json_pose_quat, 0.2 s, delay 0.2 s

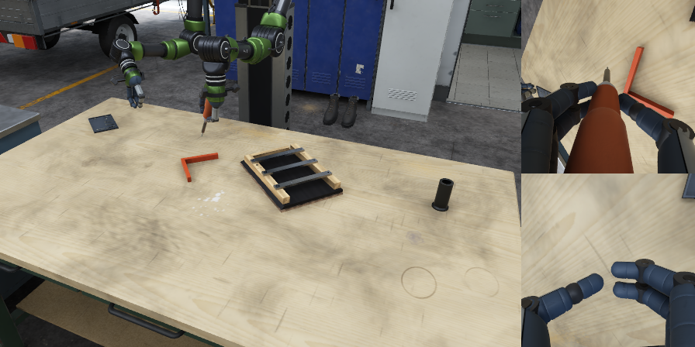R 515 -272 100, 21 25 -95, -47 -82 -32, 8, tips 0 -13 129, 12 12 131, -12 12 131. L 645 115 192, -31 -44 -84, 57 62 -54, 19, tips 0 17 144, 12 -20 146, -12 -19 146. Base. Camera 1759 776 764, -78 -33 -53, -39 92 0
{"right": {"position": [0.515, -0.272, 0.100], "rotation": [0.149, -0.952, 0.260, -0.068], "gripper": 0.008, "thumb": [0.000, -0.013, 0.129], "index": [0.012, 0.012, 0.131], "middle": [-0.012, 0.012, 0.131]}, "left": {"position": [0.645, 0.115, 0.192], "rotation": [0.070, -0.340, -0.897, 0.273], "gripper": 0.019, "thumb": [0.000, 0.017, 0.144], "index": [0.012, -0.020, 0.146], "middle": [-0.012, -0.019, 0.146]}, "base": [0.000, 0.000, 0.000]}

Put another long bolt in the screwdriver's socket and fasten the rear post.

{"right": {"position": [0.521, -0.316, 0.085], "rotation": [0.128, -0.900, 0.416, -0.038], "index": [0.012, 0.011, 0.131], "middle": [-0.012, 0.012, 0.130]}, "left": {"position": [0.683, 0.220, 0.209], "rotation": [0.038, -0.385, -0.906, 0.172], "gripper": 0.004, "thumb": [0.000, -0.005, 0.134], "index": [0.012, -0.003, 0.140], "middle": [-0.012, -0.002, 0.140]}}
